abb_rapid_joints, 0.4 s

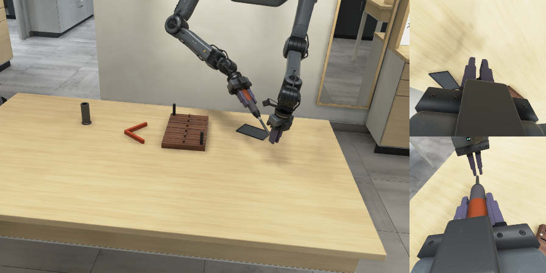R joints 26 23 -81 92 5 -22 37, 415 119 211, 50 71 -51, 81 -58 -2, 34. L joints 22 -2 14 58 -6 -88 49, 520 265 119, -10 -15 -98, 82 -57 0, 12. Torso joints 637. Base. Camera 1960 490 893, -82 -30 -48, -38 93 6
T_ROB_R: MoveAbsJ [26.3,22.7,-81.5,91.6,5.2,-22.1,37.4], vmax, fine, tool0;
T_ROB_R: g_MoveTo 33.7;
T_ROB_L: MoveAbsJ [22.3,-1.9,13.9,58.5,-5.7,-87.5,49.1], vmax, fine, tool0;
T_ROB_L: g_MoveTo 12.0;
Set_torso [637.0];
Set_base [0.0,0.0,0.0];

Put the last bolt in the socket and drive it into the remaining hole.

T_ROB_R: MoveAbsJ [26.1,23.1,-81.5,92.1,5.4,-21.9,37.2], vmax, fine, tool0;
T_ROB_R: g_MoveTo 0.0;
